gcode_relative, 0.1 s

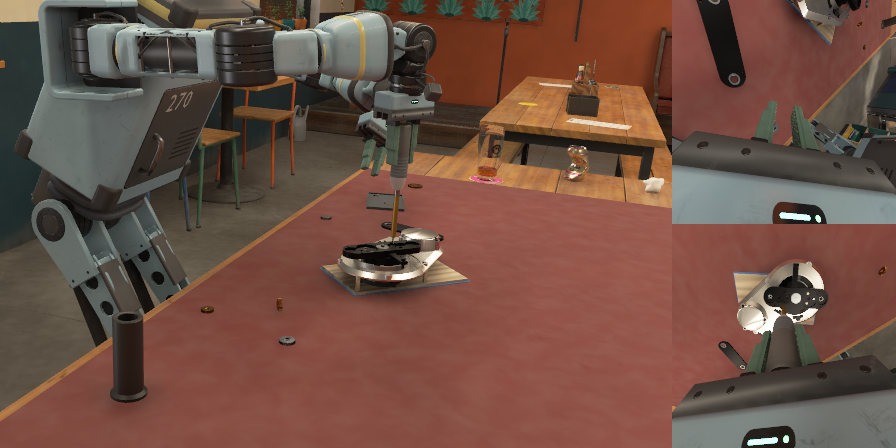R 597 -109 239, 0 1 -100, -51 -86 -1, 31. L 453 235 133, 0 -66 -75, -60 -60 53, 22. Base. Camera 906 -1507 532, -28 92 -29, 95 31 6

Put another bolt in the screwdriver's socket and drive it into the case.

T1 G91 G1 X0.0 Y0.0 Z0.0 A0.0 B0.0 C0.0 S0.3
T2 G91 G1 X-2.7 Y12.3 Z-3.1 A2.3 B-4.0 C-5.6 S21.9
